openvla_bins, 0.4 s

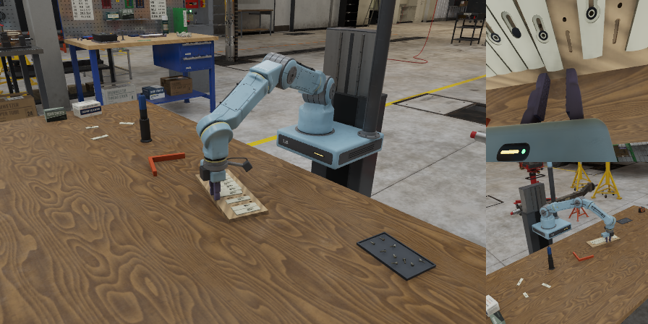R -77 96 1096, 0 92 40, 41 37 -84, 24. Base. Camera 551, 0 -92 -40

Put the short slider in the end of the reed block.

128 126 134 128 128 128 20 128 128 128
